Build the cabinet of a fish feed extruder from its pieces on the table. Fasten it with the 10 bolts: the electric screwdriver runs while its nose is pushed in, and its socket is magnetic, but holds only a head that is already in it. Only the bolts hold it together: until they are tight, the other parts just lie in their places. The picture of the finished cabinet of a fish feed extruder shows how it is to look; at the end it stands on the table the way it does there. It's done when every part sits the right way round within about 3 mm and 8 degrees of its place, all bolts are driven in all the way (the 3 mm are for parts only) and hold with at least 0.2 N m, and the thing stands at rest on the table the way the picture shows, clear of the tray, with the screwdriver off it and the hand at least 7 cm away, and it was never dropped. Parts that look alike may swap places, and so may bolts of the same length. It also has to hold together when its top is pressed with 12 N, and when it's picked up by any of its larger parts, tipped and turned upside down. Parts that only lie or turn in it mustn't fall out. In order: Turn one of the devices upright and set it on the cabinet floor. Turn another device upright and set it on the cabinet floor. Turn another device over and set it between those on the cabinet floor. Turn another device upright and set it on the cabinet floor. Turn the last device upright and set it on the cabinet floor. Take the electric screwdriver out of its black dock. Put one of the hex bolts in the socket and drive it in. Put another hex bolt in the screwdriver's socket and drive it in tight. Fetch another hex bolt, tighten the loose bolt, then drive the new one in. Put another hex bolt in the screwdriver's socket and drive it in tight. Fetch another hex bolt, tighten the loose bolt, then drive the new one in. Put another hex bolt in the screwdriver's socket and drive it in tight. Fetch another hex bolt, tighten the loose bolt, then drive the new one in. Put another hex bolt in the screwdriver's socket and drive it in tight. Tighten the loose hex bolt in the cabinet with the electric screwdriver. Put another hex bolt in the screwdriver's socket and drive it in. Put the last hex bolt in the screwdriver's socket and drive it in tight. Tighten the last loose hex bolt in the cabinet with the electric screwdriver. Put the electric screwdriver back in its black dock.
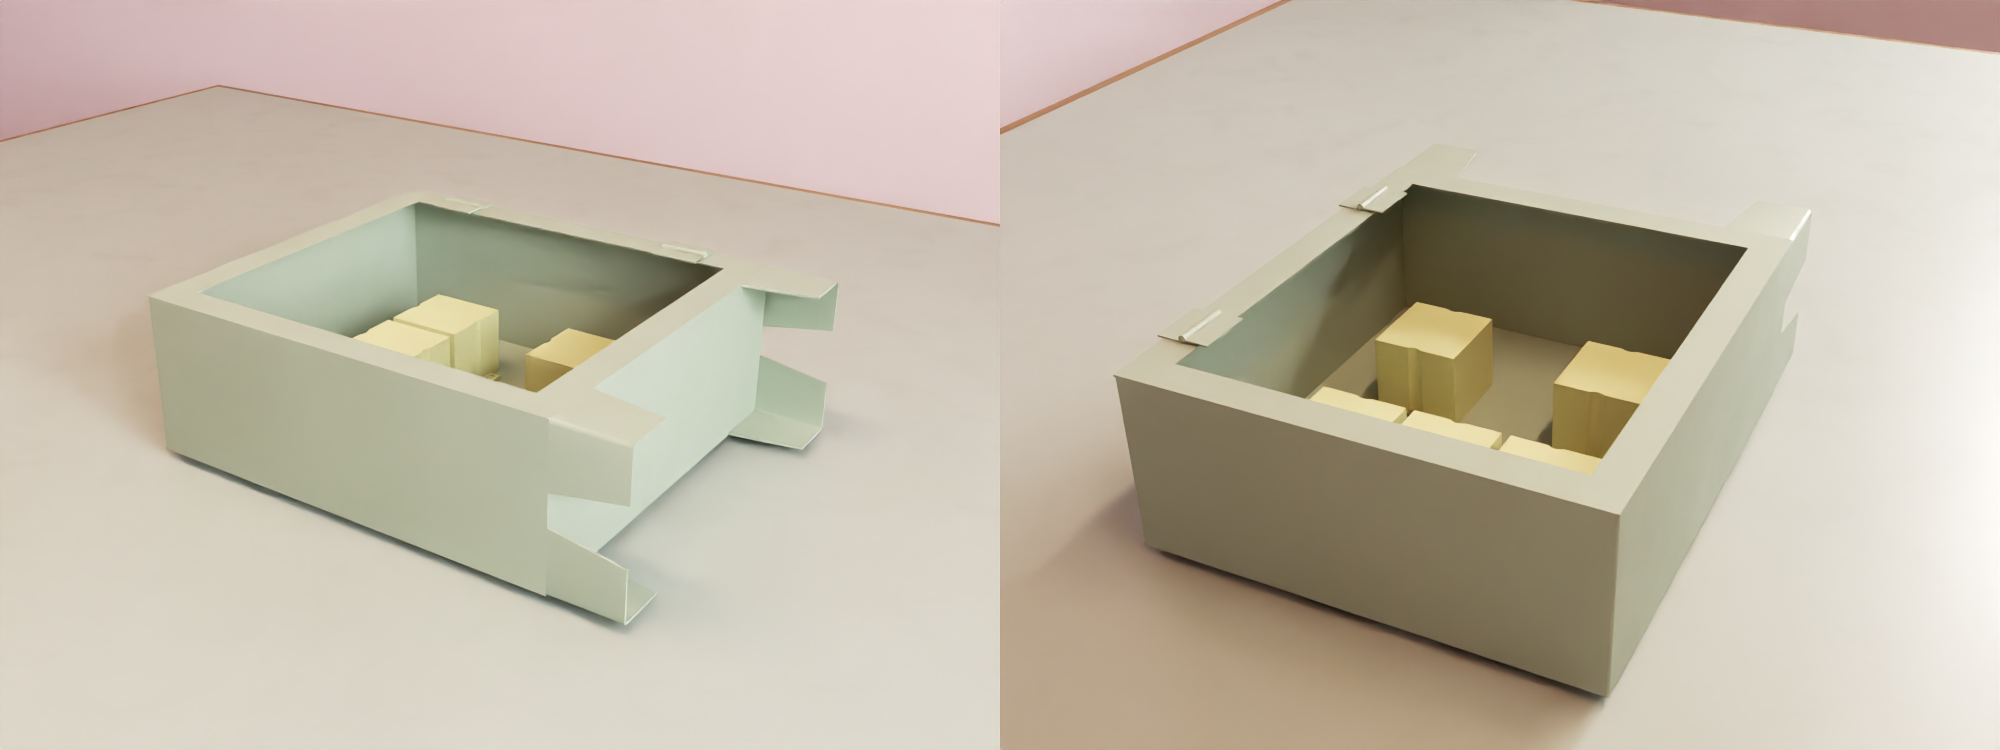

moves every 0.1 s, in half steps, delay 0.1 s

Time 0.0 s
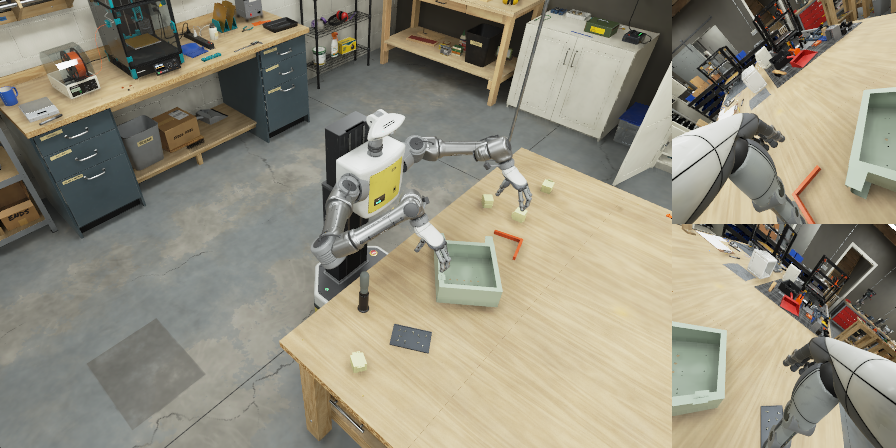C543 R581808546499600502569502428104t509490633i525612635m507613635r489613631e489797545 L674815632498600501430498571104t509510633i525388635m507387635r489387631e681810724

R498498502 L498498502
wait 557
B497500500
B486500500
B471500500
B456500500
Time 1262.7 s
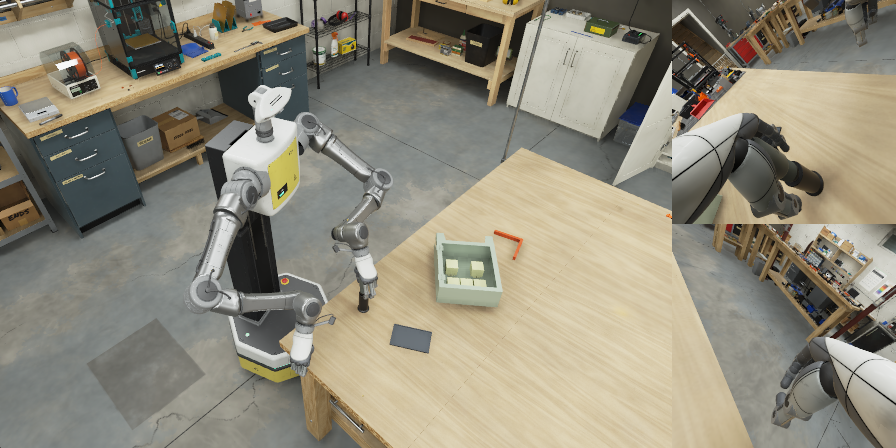C543 R469864469501600502473502404000t518539622i519563624m507547580r489544571e393783485 L519854548497600509458491590062t512490634i526412635m507412635r489457576e539806653

L498468504t500499500r500500499
L500444504t500498500r500500499
L500428504t500497500r500500496
L500418502r500500496
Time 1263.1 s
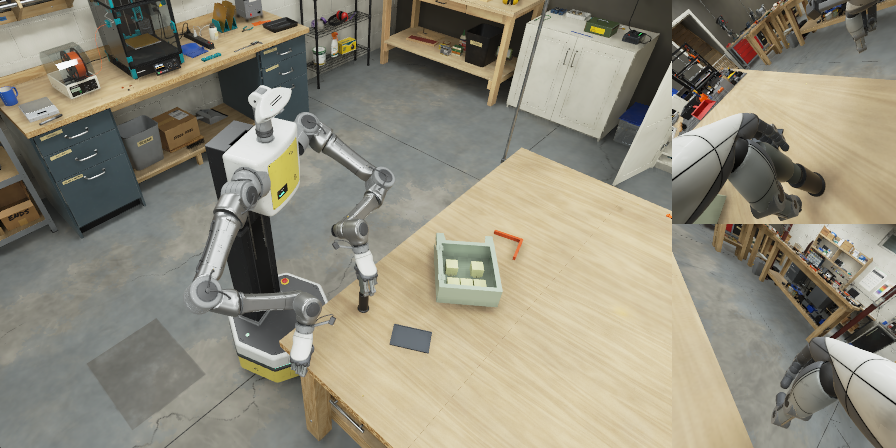C543 R469864469501600502473502404000t518539622i519563624m507547580r489544571e393783485 L519848548497600509458491590064t512490633i526410635m507411635r489457575e541803652

L500416502
L500416502e519450483
L500426502
L500440502
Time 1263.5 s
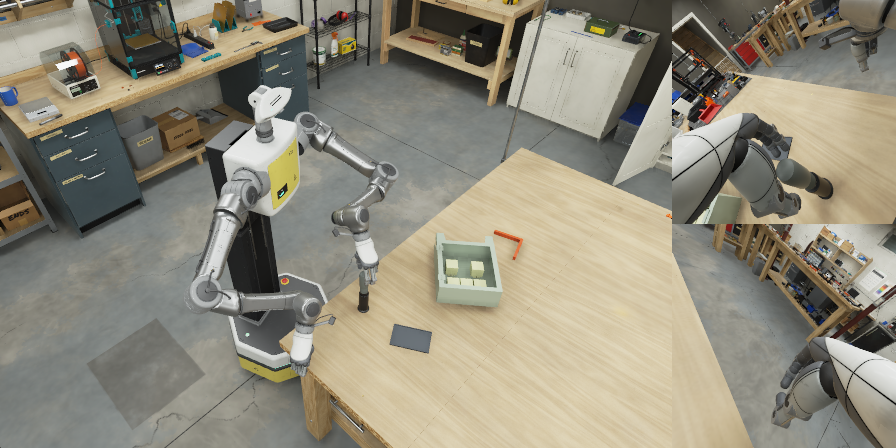C543 R469864469501600502473502404000t518539622i519563624m507547580r489544571e393783485 L520831548497600508458491591062t512489634i526410635m507411635r489457571e545795650

L500458504
hold
L500494502
hold
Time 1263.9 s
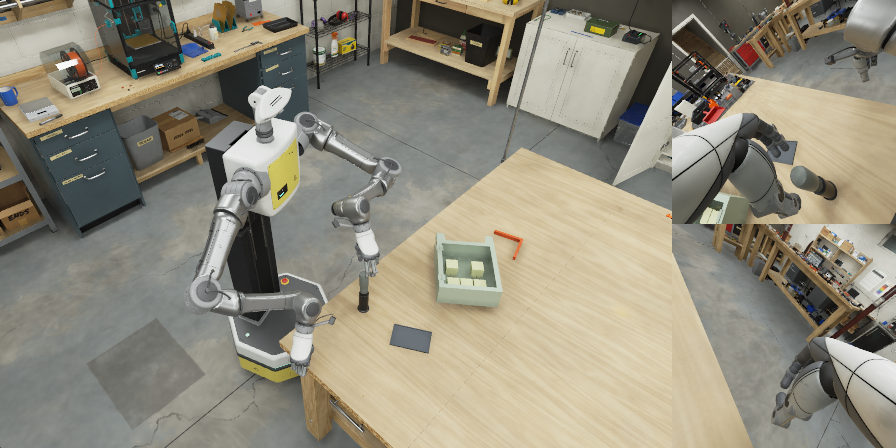C543 R469864469501600502473502404000t518539622i519563624m507547580r489544571e393783485 L520822548497600508458491591062t512488634i526410635m507411635r489457571e547789649

hold
L498498504
hold
hold
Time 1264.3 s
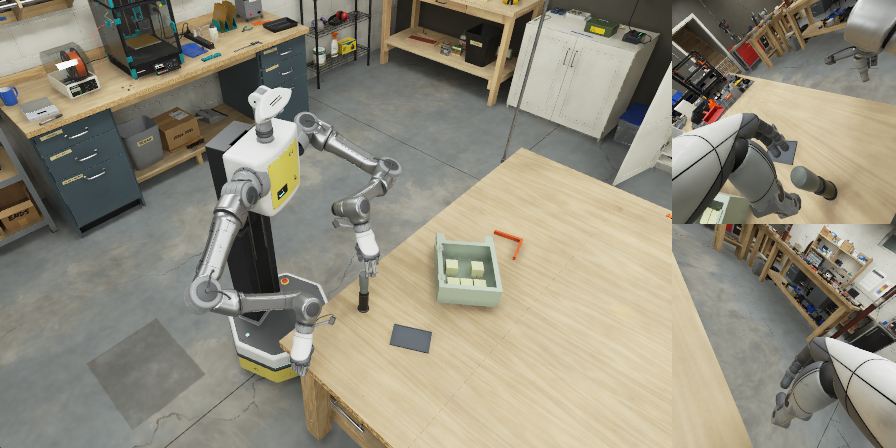C543 R469864469501600502473502404000t518539622i519563624m507547580r489544571e393783485 L520823548496600509458491590062t512488634i526410635m507411635r489457571e546789648

hold
hold
hold
hold
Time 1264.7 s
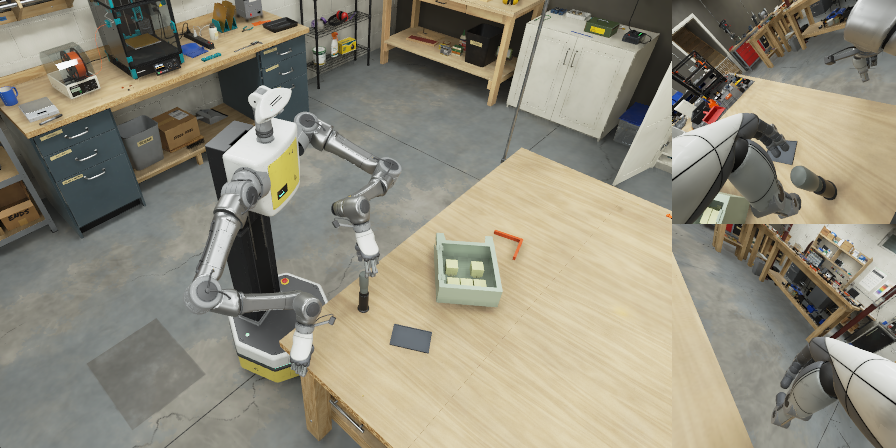C543 R469864469501600502473502404000t518539622i519563624m507547580r489544571e393783485 L520823548497600509458491590062t512488634i526410635m507411635r489457571e546789649

hold
hold
hold
hold
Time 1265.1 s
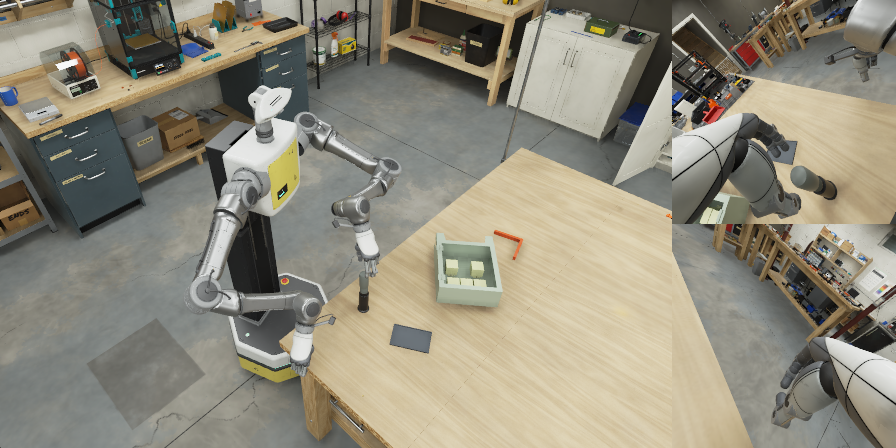C543 R469864469501600502473502404000t518539622i519563624m507547580r489544571e393783485 L520823548497600509458491590062t512488634i526410635m507411635r489457571e546789649

done
